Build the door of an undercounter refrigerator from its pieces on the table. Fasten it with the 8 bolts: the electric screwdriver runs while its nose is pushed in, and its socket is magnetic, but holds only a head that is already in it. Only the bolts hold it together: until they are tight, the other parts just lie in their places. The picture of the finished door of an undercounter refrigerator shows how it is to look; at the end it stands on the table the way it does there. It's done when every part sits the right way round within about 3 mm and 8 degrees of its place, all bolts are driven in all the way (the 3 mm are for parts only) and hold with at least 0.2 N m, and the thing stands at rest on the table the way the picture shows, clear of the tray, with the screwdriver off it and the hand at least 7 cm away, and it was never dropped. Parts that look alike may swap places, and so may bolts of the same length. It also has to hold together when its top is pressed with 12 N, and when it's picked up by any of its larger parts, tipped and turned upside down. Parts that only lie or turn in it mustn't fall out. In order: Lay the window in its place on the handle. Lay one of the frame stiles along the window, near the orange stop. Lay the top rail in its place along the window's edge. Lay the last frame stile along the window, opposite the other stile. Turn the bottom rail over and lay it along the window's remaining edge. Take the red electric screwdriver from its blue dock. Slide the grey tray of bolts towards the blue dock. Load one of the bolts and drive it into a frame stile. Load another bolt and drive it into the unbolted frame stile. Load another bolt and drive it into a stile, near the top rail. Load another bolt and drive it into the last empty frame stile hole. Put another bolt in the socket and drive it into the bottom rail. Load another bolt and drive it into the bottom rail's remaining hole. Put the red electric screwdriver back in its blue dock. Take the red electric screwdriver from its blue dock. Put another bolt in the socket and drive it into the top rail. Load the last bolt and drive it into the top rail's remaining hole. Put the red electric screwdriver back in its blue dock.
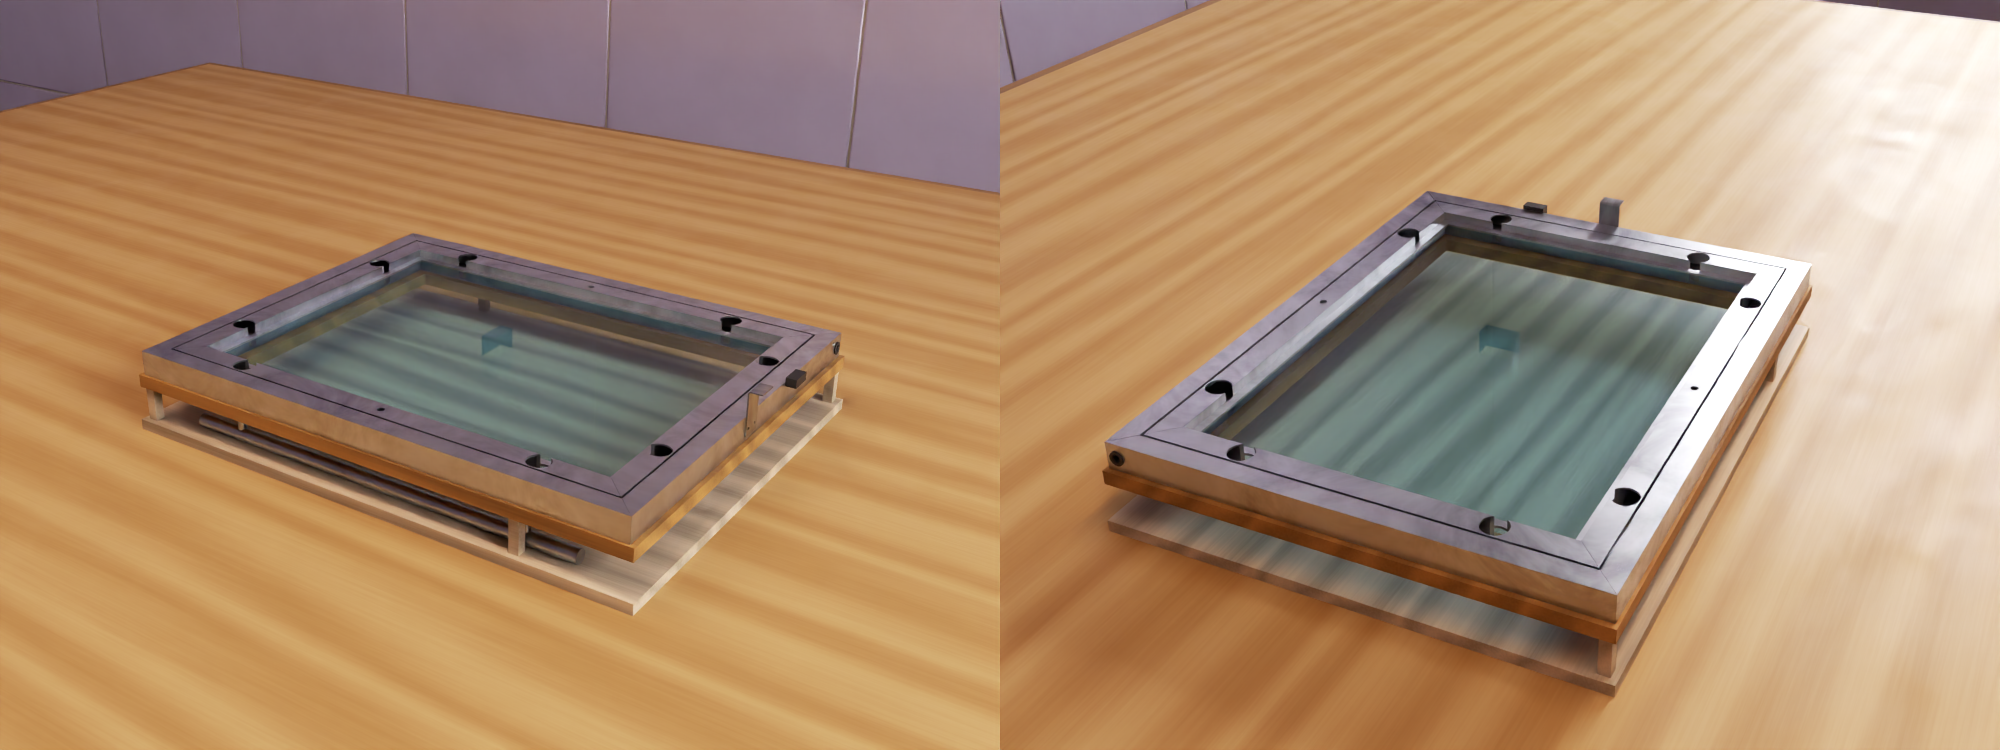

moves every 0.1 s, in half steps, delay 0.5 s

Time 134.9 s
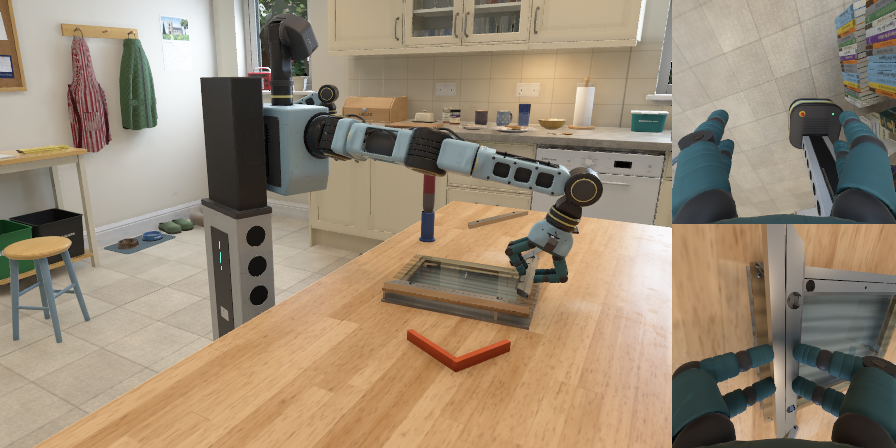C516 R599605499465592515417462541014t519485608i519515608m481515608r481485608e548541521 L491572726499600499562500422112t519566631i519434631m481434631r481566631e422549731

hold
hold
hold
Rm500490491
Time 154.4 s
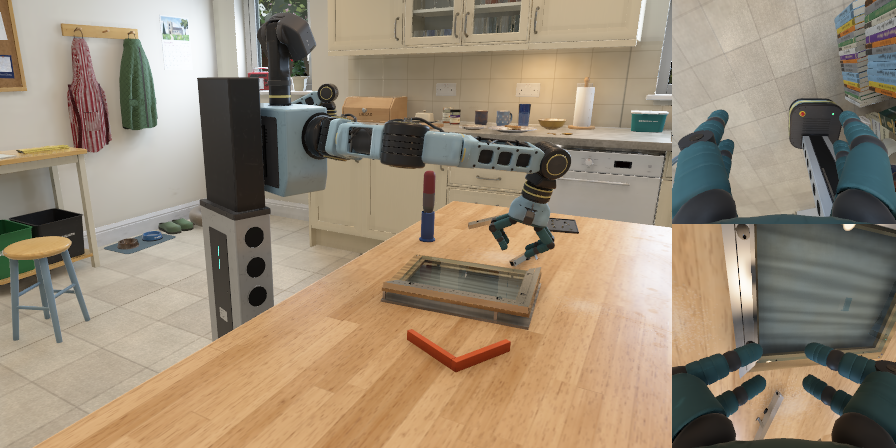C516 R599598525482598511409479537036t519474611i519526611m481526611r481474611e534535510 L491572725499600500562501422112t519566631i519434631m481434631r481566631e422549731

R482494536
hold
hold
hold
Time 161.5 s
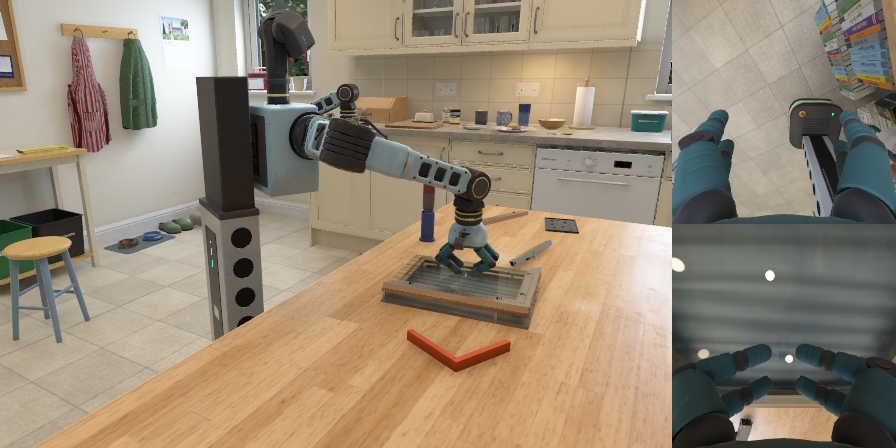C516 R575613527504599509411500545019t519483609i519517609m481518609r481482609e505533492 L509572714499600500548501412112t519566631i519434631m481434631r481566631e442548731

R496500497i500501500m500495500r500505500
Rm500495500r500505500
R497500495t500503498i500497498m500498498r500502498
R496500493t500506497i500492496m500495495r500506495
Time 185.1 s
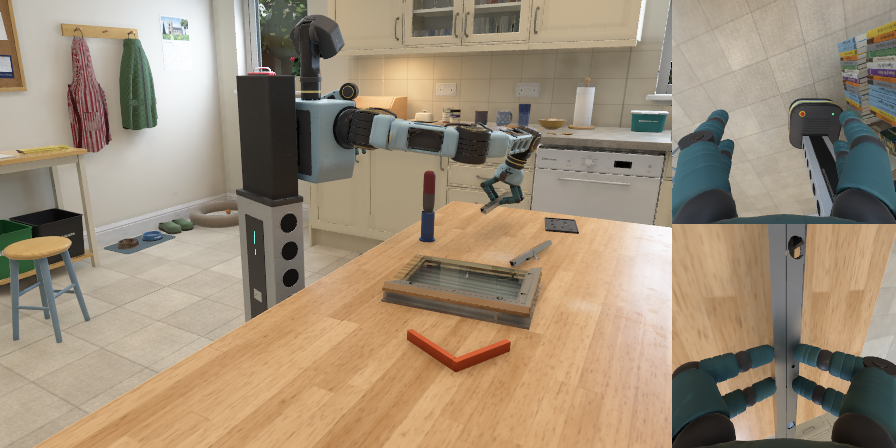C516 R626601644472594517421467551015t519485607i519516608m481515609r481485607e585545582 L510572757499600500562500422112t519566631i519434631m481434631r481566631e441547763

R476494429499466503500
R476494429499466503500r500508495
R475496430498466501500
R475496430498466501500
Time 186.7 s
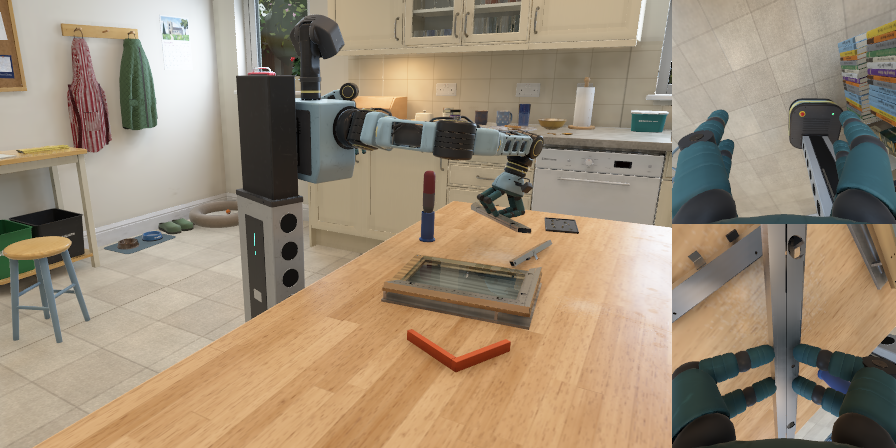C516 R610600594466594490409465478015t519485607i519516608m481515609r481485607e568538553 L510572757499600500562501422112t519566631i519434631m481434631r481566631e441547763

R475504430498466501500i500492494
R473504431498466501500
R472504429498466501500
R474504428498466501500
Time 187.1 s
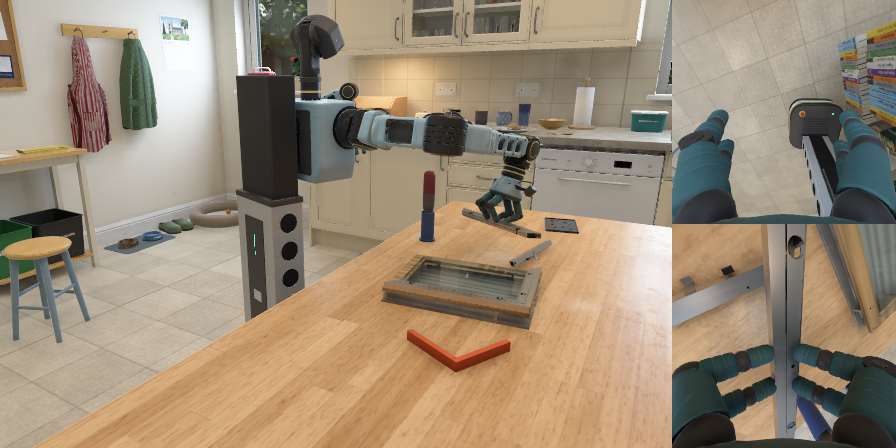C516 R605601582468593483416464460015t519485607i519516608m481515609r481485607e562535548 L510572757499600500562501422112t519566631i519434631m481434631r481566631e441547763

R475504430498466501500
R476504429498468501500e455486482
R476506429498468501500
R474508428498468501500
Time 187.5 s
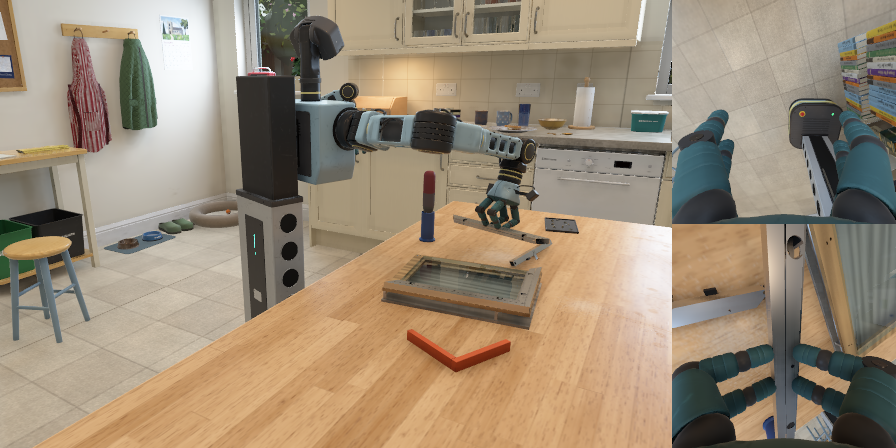C516 R601602570472593477426464444015t519485608i519515608m481515609r481485608e554533543 L510572757499600500562501422112t519566631i519434631m481434631r481566631e442548763

R473510431498466501500
R473508435498468501500
R478506446500474500500
R484504463500482500500r500508496
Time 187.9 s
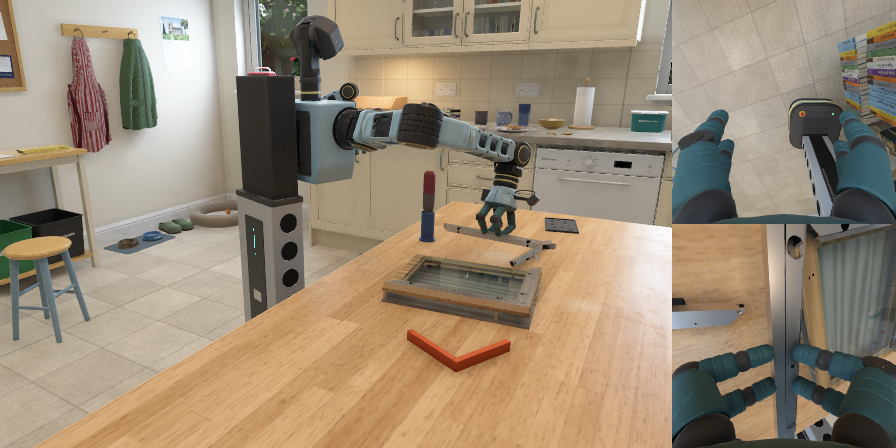C516 R597603557477593471438463431014t519485608i519515608m481515609r481485608e546529539 L510572757499600500562501422112t519566631i519434631m481434631r481566631e442548763

R491502478499490498500
hold
hold
hold
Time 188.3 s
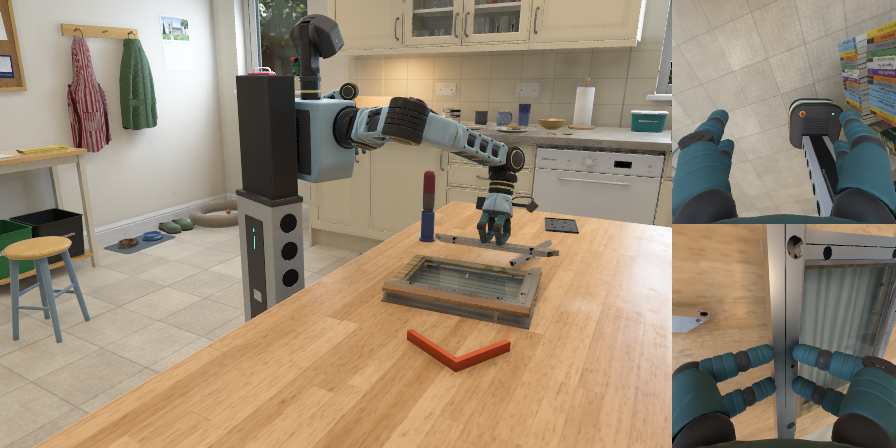C516 R593605545482592466453462420014t519485608i519515608m481515609r481485608e538526537 L510572757499600500562501422112t519566631i519434631m481434631r481566631e441547763

hold
hold
hold
hold
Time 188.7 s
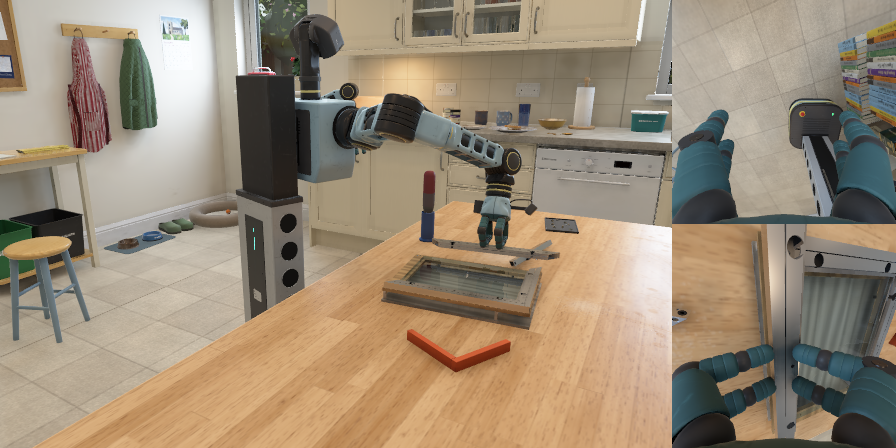C516 R592605542485592465458462418014t519485608i519515608m481515609r481485608e534524536 L510572757499600500562501422112t519566631i519434631m481434631r481566631e441547763

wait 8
Rm500489491
Rr500508497
hold
hold
Rr500508496
hold
hold
hold
hold
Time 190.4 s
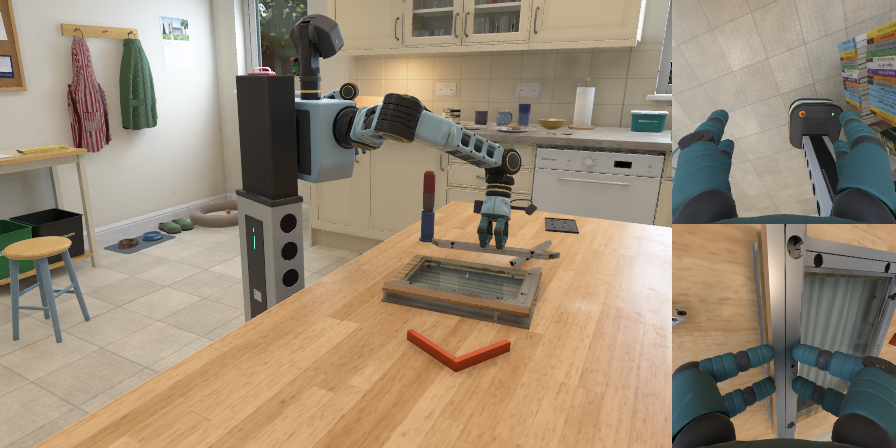C516 R592605541485592465458462418014t519485608i519515608m481515609r481485608e534524536 L510572757499600500562501422112t519566631i519434631m481434631r481566631e441547763

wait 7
R495500503
R489502505498500501500
R478508509497500504500e495504498
R469512513495500504500
R463516516495502504500
R461518517497502504500
R470522512497502504500
R481524507
R490522503
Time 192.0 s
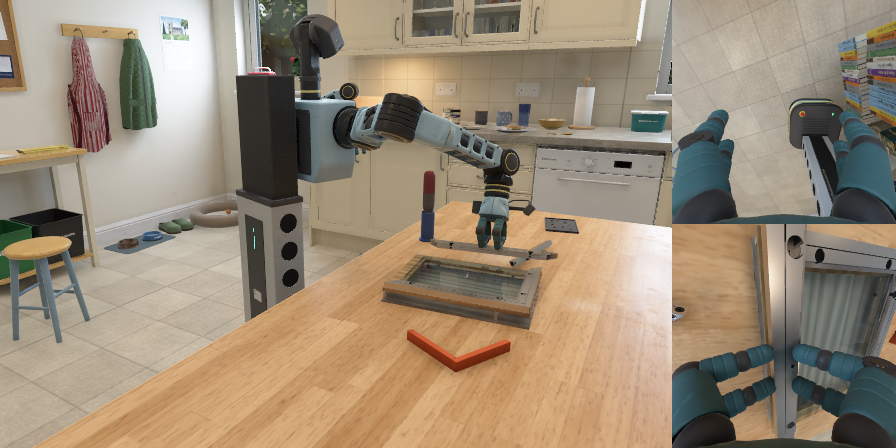C516 R590606542484592464458461418014t519485608i519515608m481515609r481485608e534524536 L510572757499600500562501422112t519566631i519434631m481434631r481566631e441547763

R496516500
hold
hold
hold
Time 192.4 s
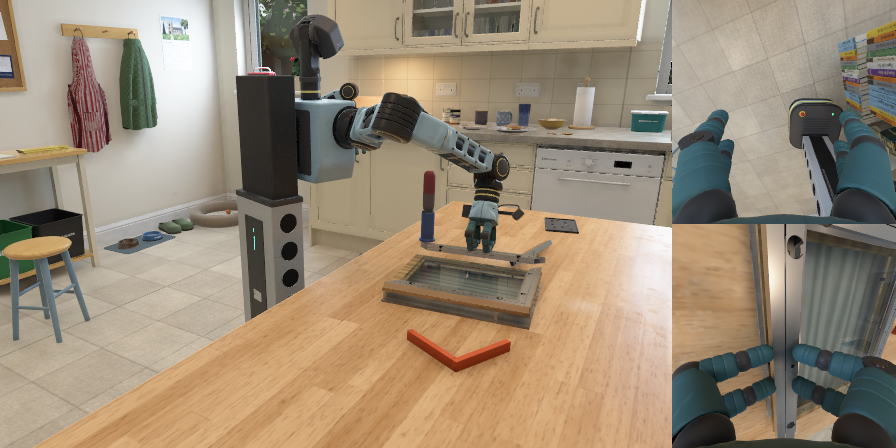C516 R585609545482591462458458419014t519485608i519515608m481515609r481485608e533524536 L510572757499600500562501422112t519566631i519434631m481434631r481566631e441547763

hold
R498498501
hold
hold
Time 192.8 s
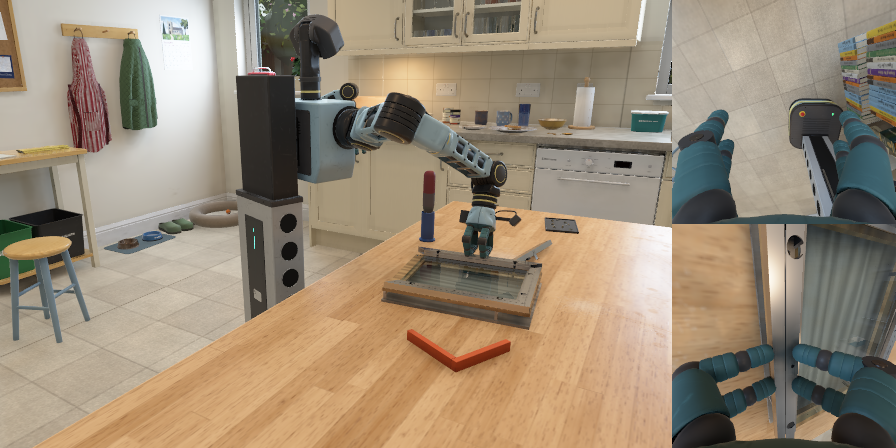C516 R584612545481590462459457420014t519485608i519515608m481515609r481485608e534524536 L510572757499600500562501422112t519566631i519434631m481434631r481566631e441547763

Rm500489490
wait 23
R497500499502500499500
R499502498504500500500
R498504496
R498506496
hold
R497504499i500492495
R497502499
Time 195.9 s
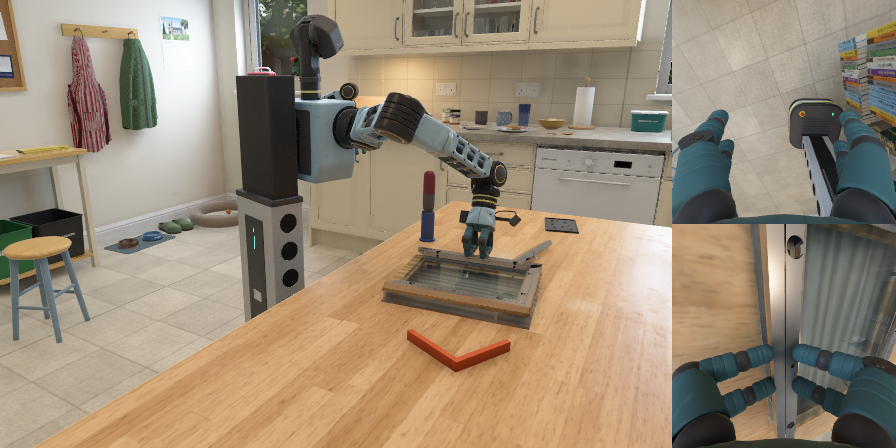C516 R584612545481591462459458419014t519485608i519515608m481515609r481485608e534524536 L510572757499600500562501422112t519566631i519434631m481434631r481566631e441547763

R499502498
R498502496
R498504496
hold
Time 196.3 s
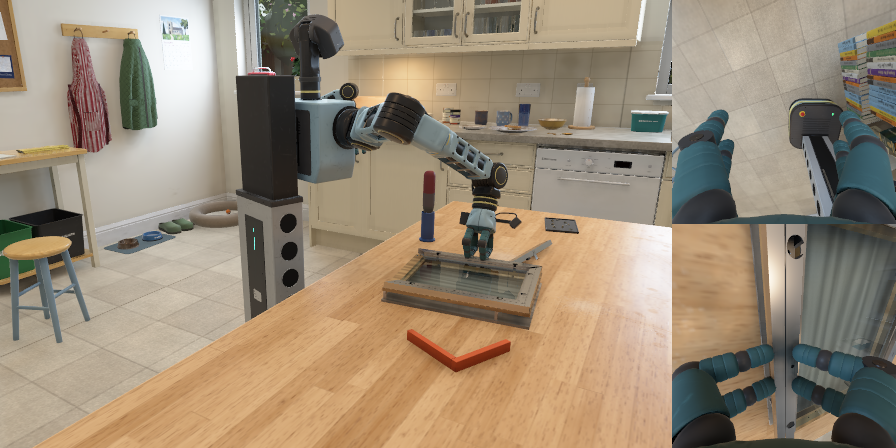C516 R584613545481591464459459419014t519485608i519515608m481515609r481485608e534524536 L510572757499600500562501422112t519566631i519434631m481434631r481566631e441547763

R497504495
R496504495
hold
R496504497500500500500
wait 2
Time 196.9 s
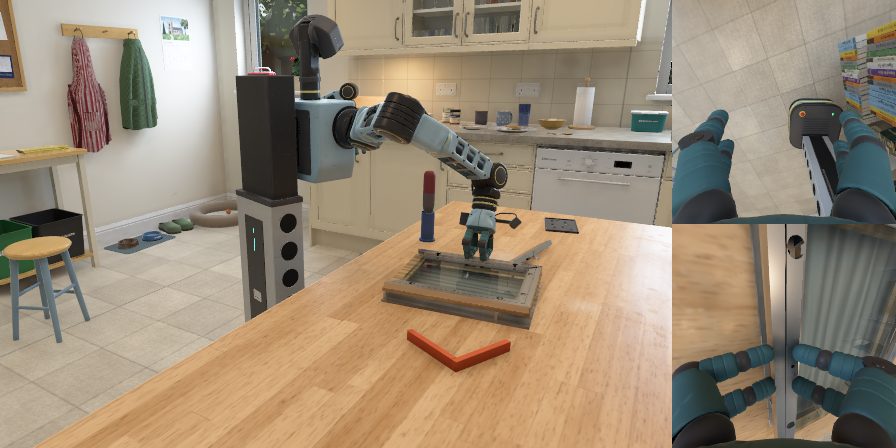C516 R584614544481591464459459419014t519485608i519515608m481515609r481485608e534524536 L510572757499600500562500422112t519566631i519434631m481434631r481566631e441547763

R499504498r500507497
Rm500488490
R497504499
hold
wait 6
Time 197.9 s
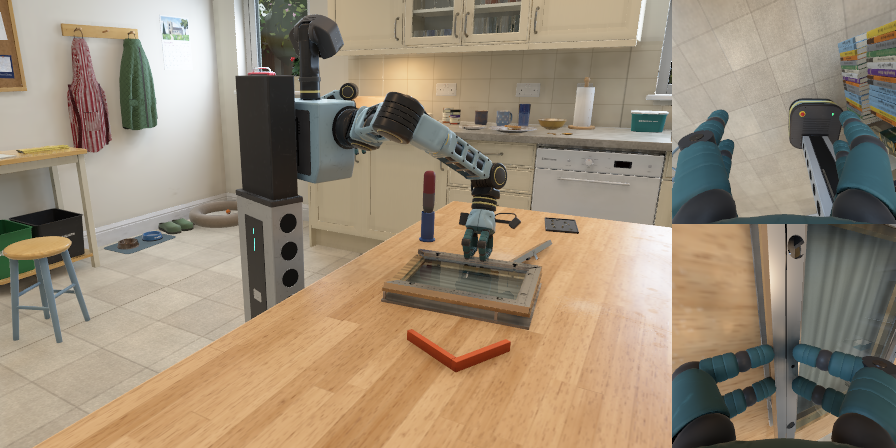C516 R583614544482591464459459419014t519485607i519515608m481515609r481485608e534524536 L510572757499600500562500422112t519566631i519434631m481434631r481566631e441547763

Ri500492494
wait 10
Rm500488489
hold
hold
hold
hold
hold
hold
hold
hold
hold
Rr500507498
hold
hold
R499500498498500501500
R497498499497500504500
Rr500507497
R498498501496500502500
R498498501498500501500
R498500501i500492495
R498502501
R497504499
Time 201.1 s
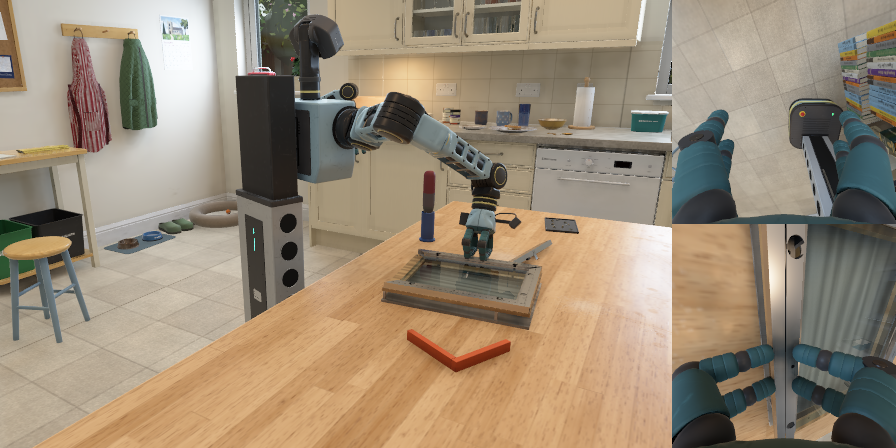C516 R583614544481591463459459419014t519485608i519515608m481515608r481485608e534524536 L510572757499600500562501422112t519566631i519434631m481434631r481566631e441547763

hold
R498504496
R497504495
hold
R497504495
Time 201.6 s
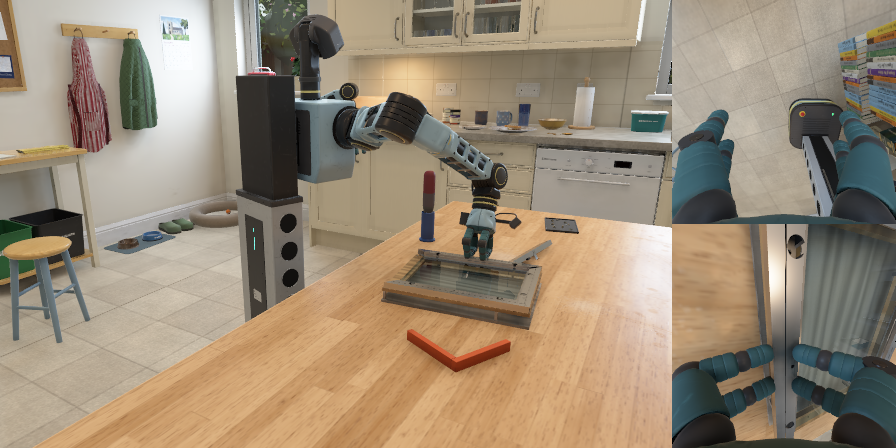C516 R583614544480590462459457419014t519485608i519515608m481515608r481485608e535524536 L510572757499600500562501422112t519566631i519434631m481434631r481566631e441547763

R497504495
R496504495
hold
R496506497
hold
R497506499
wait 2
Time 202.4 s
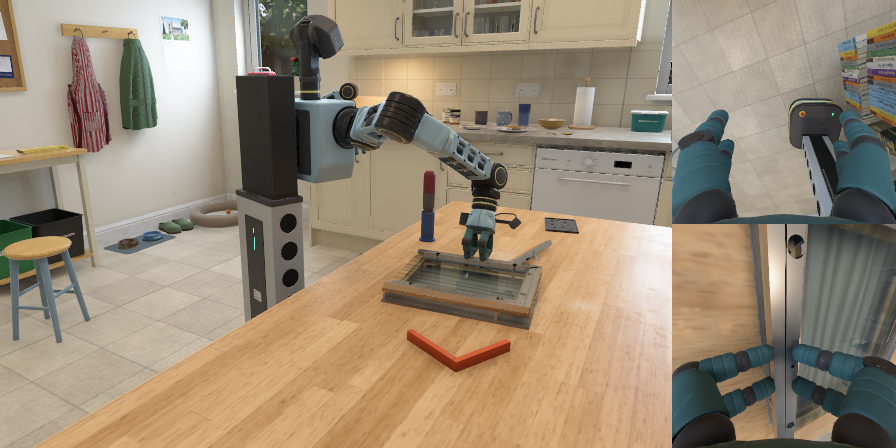C516 R583614544480590462459457419014t519485608i519515608m481515608r481485608e535524536 L510572757499600500562500422112t519566631i519434631m481434631r481566631e441547763

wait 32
R500500496502500499500e495506498
R500496496504500498500
R501496497
R501496502r500508496
R501498502
R501500502
R500502500
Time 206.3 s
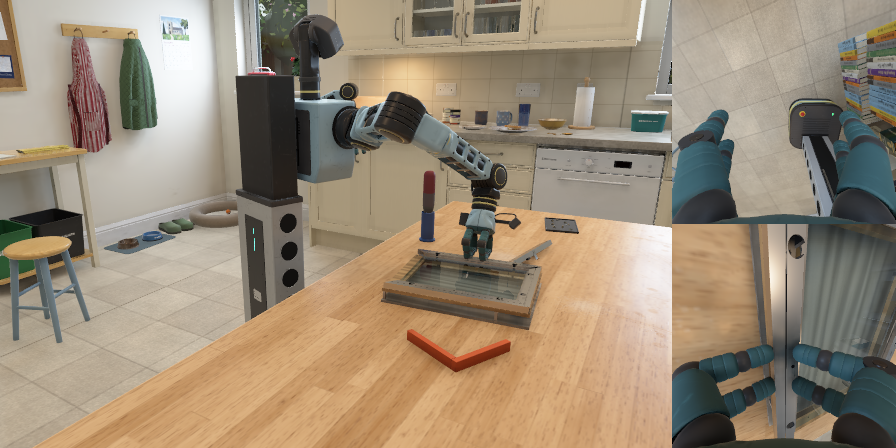C516 R583614544480591462459458419014t519485607i519515608m481515608r481485608e534524536 L510572757499600500562500422112t519566631i519434631m481434631r481566631e441547763

R497502499
R496502497
R496502497
hold
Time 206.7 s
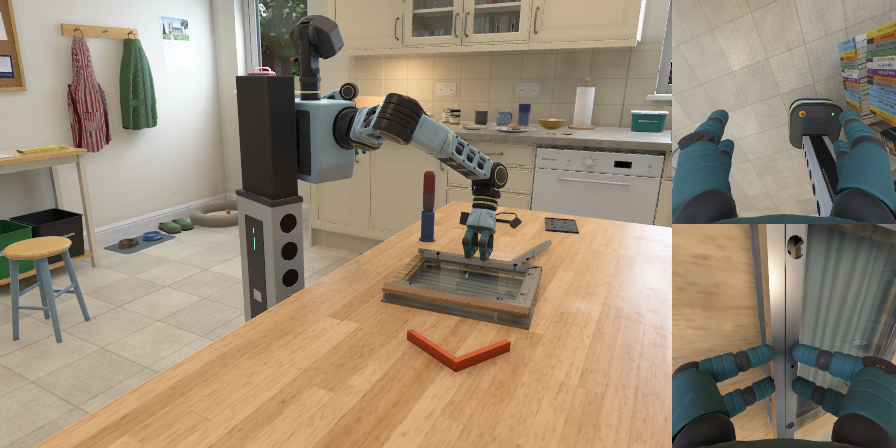C516 R584613544481591463459459419014t519485608i519515608m481515608r481485608e533525536 L510572757499600500562501422112t519566631i519434631m481434631r481566631e441547763

R496502495
hold
R496502495
R496504495
hold
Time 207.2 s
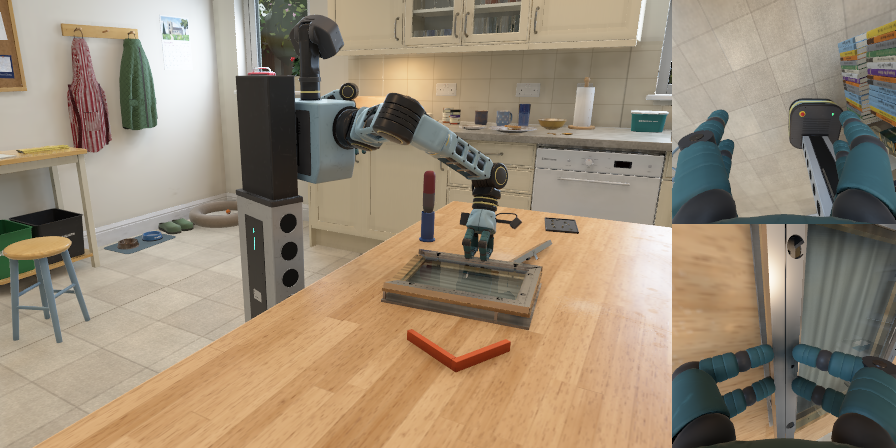C516 R584614544481591463459459419014t519485608i519515608m481515608r481485608e534525536 L510572757499600500562501422112t519566631i519434631m481434631r481566631e441547763

R496504497
R497504499i500493496
hold
hold
hold
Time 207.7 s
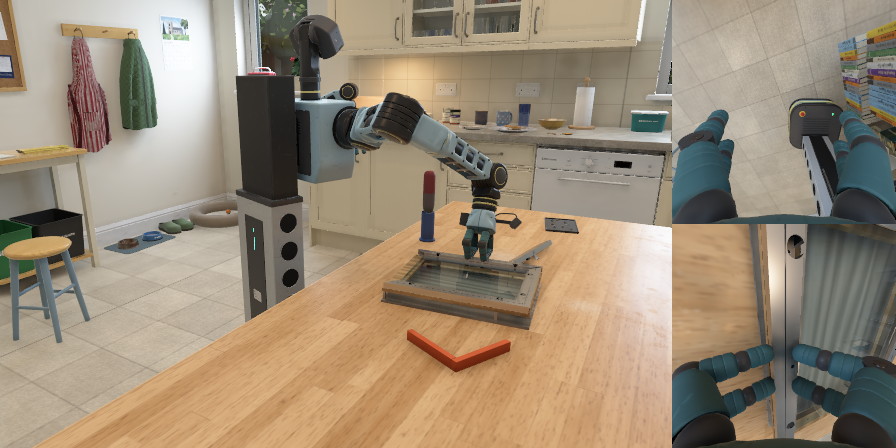C516 R583614544482591463459459419014t519485608i519515608m481515608r481485608e533524536 L510572757499600500562500422112t519566631i519434631m481434631r481566631e441547763

R499504498
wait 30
R497502499
R496500500
R494498501499502503500
R495496503
hold
R498498501
R498502501
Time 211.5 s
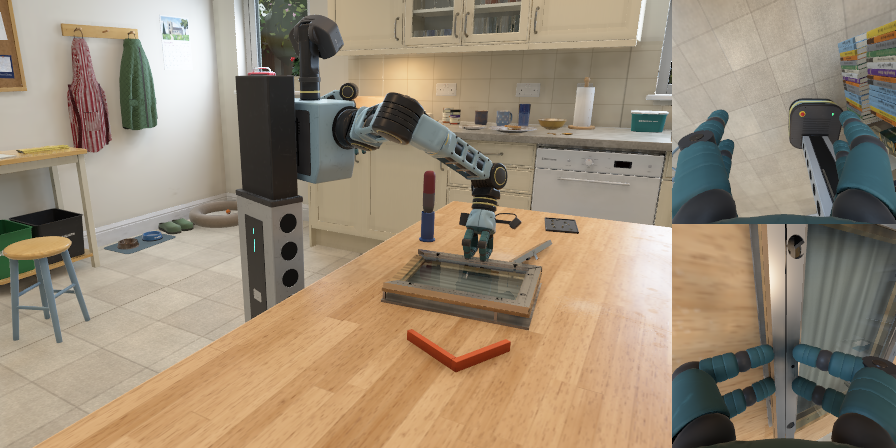C516 R583614544482591463459459419014t519485607i519515608m481515608r481485608e533525536 L510572757499600500562500422112t519566631i519434631m481434631r481566631e441547763

hold
R498504501
hold
R499504498
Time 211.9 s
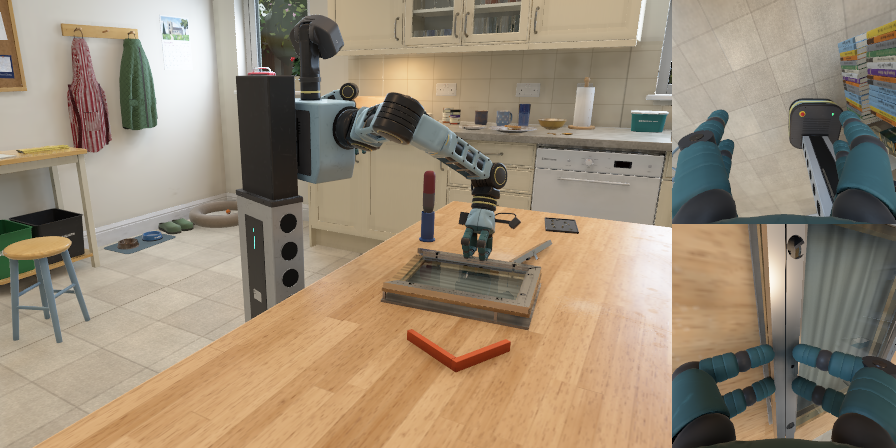C516 R583613544480591463459458419014t519485608i519515608m481515608r481485608e533524536 L510572757499600500562501422112t519566631i519434631m481434631r481566631e441547763

R498504496
Ri500492495
R497504495
R496504495
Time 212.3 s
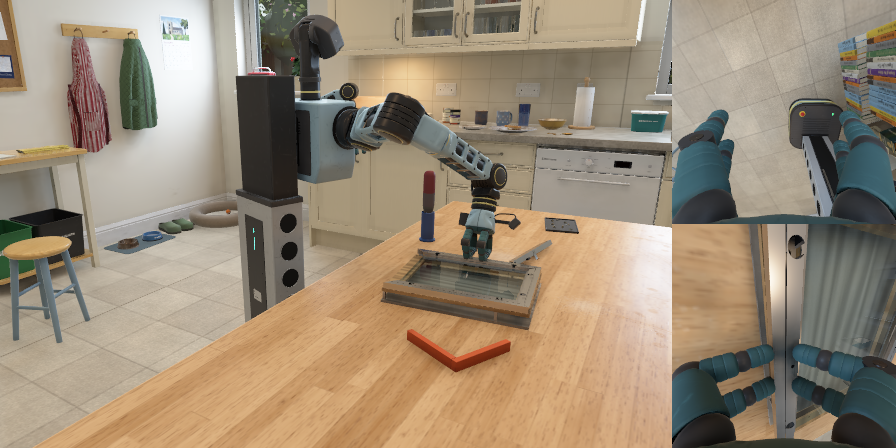C516 R583614544480591463458458419014t519485608i519515608m481515608r481485608e534524536 L510572757499600500562501422112t519566631i519434631m481434631r481566631e441547763

hold
hold
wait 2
R497506499
hold
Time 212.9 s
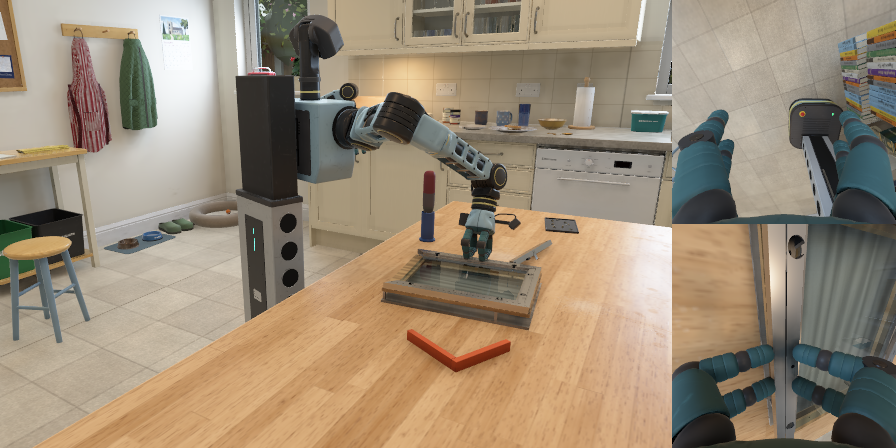C516 R583614544481591463458458419014t519485607i519515608m481515608r481485608e534524536 L510572757499600500562500422112t519566631i519434631m481434631r481566631e441547763

hold
hold
hold
hold
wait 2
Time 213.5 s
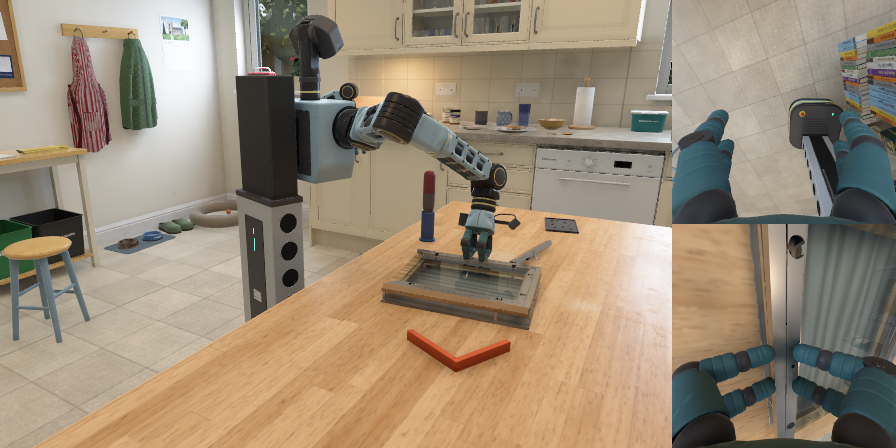C516 R583614544481591463458458419014t519485607i519516608m481515608r481485607e534524536 L510572757499600500562500422112t519566631i519434631m481434631r481566631e441547763

hold
hold
hold
hold
Rr500507497
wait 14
Rt500502500r500507498
Ri500491494
hold
hold
hold
hold
Rt500503499
R498504496
R498502496
R498500496t500501500i500495497m500493494r500504499
Rt500501500i500499500m500499500r500501500
Rt500498500i500502500m500502500r500498500
Rt500496500i500504500m500504500r500496500
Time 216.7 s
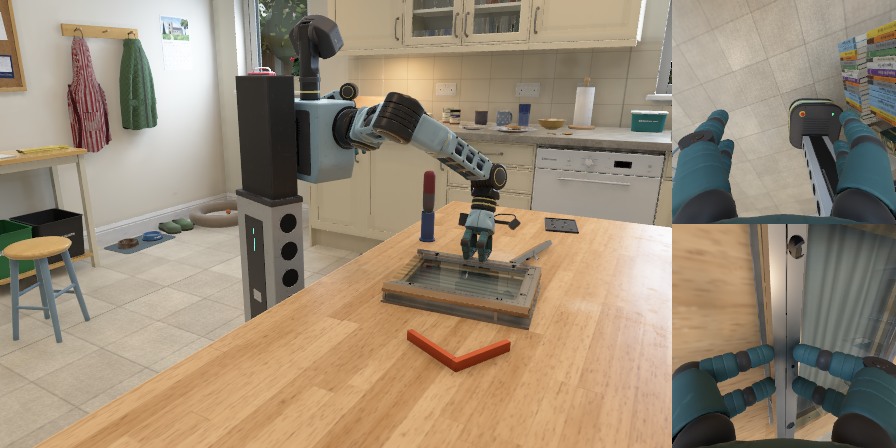C516 R583614544480591463458458419014t519485608i519516608m481515608r481485608e534524536 L510572757499600500562500422112t519566631i519434631m481434631r481566631e441547763

Rt500495500i500504500m500504500r500495500
Rm500504500
Ri500503500
Rt500499501m500502500r500498501
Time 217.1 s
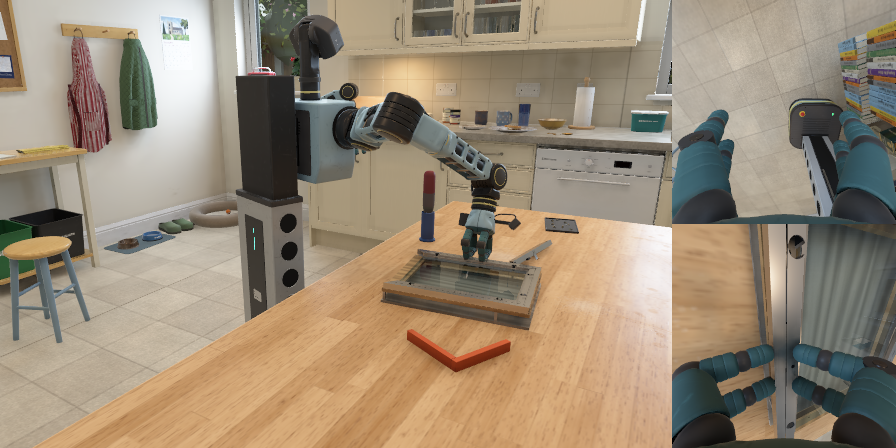C516 R583614544480591463459458419015t519485608i519516608m481516609r481485608e534524536 L510572757499600500562501422112t519566631i519434631m481434631r481566631e441547763

Rt500499501
hold
R498498501
R498496501
hold
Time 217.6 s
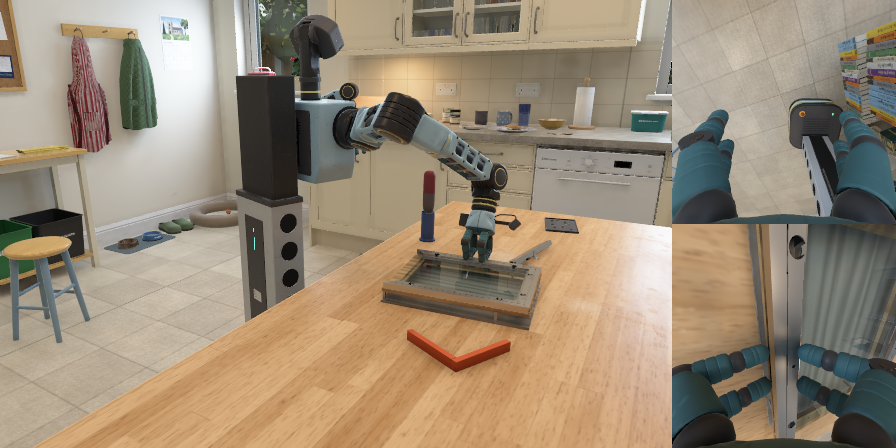C516 R583614543480591463459458419024t519480608i519520609m481520609r481480608e534524536 L510572757499600500562501422112t519566631i519434631m481434631r481566631e441547763

hold
hold
hold
hold
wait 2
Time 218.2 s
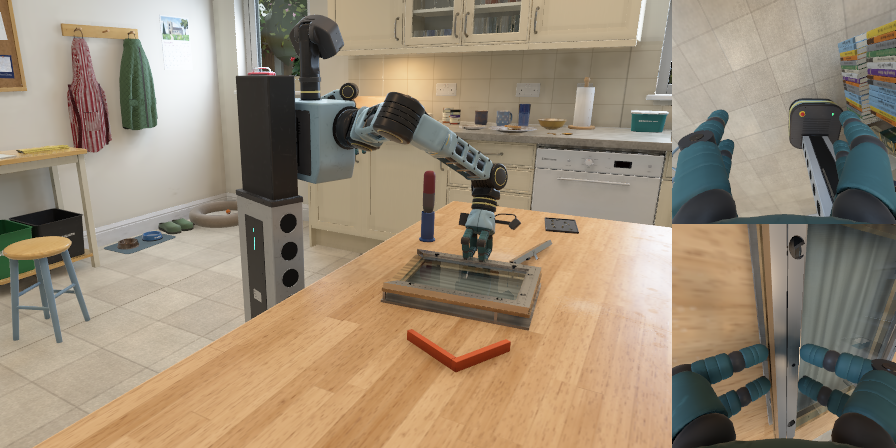C516 R583614544480591463459458419026t519479609i519521608m481521609r481479609e534524536 L510572757499600500562501422112t519566631i519434631m481434631r481566631e441547763

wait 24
Rt500497500i500503500m500503500r500497500
R496504497502498499500
R496506495504498498500
hold
hold
hold
hold
hold
hold
hold
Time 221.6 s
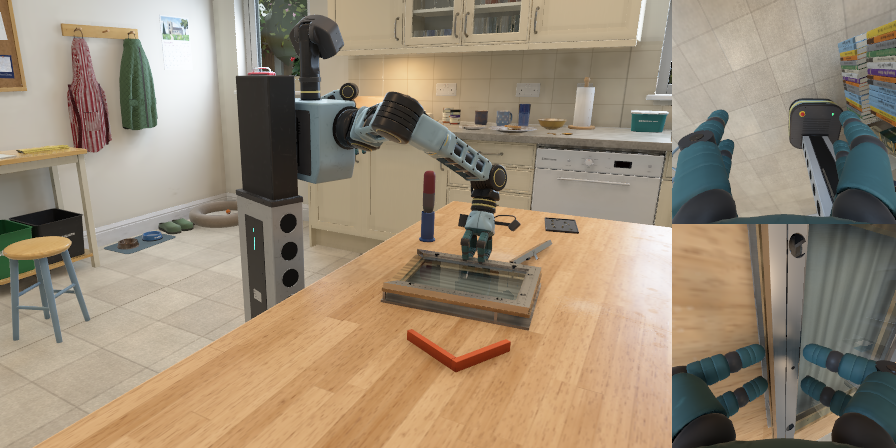C516 R582615543481591464459460418032t519476609i519524609m481524609r481476609e533524536 L510572757499600500562501422112t519566631i519434631m481434631r481566631e441547763

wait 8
Rt500505500i500495500m500495500r500505500
R497500499
Rm500495500
Rt500501500i500499500m500499500r500501500
Rt500503499i500496498m500496498r500504498
R498500501
Rm500496498r500504498
R497502499t500502499i500497499m500497499r500503499
Rt500502499r500503499
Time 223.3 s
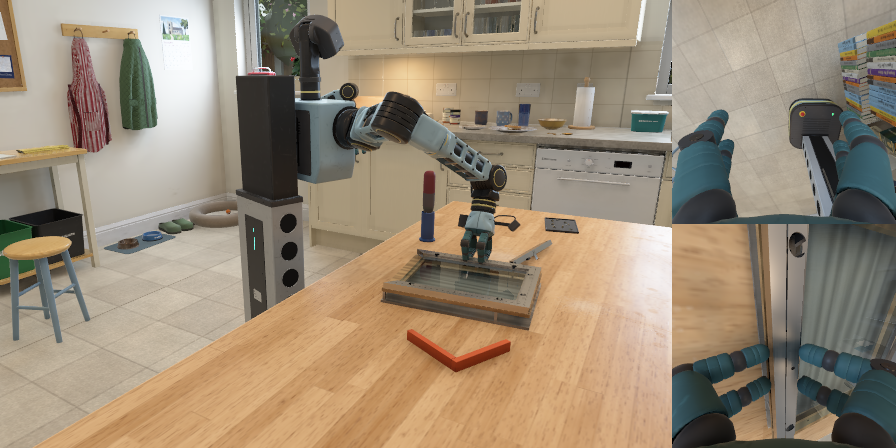C516 R582615543481592464459460418023t519480609i519520609m481520609r481480609e533524536 L510572757499600500562501422112t519566631i519434631m481434631r481566631e441547763

Ri500498500
Ri500498500m500497499
Rt500503499i500497500r500503499
Rm500496499
